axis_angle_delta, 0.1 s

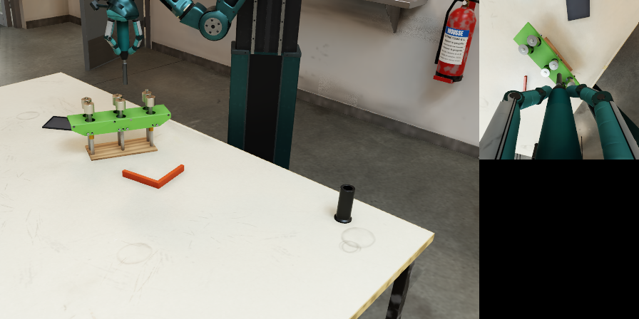R 91 -440 1086, 0 -1 -100, -70 71 -1, 26, tips 0 -22 152, 19 11 152, -17 10 152. Base. Camera 1713 -118 1572, -89 2 -46, 0 100 5

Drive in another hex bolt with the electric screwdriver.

position: -2.0 4.1 0.1; rotation: 0.03 -0.02 -1.00 7.2; gripper: 1.1; thumb: 0.2 3.4 -2.1; index: -3.5 -3.3 -3.6; middle: 3.2 -1.3 -2.3
base: 0.0 0.0 0.0
